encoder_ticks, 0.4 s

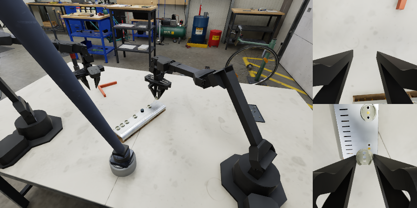R joints 54 41 54 -1 85 79, 382 -37 83, 1 -2 -100, 43 90 -1, 22. L joints 36 -9 117 1 71 -90, 301 294 134, -1 -1 -100, 81 -58 0, 31. Camera -310 -211 571, 77 20 -60, 26 -97 1
2659,2520,2658,2038,3021,2945,22,2453,1951,3382,2057,2860,1020,31

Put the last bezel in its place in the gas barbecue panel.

2659,2544,2626,2040,3028,2951,21,2453,1951,3382,2057,2860,1020,31
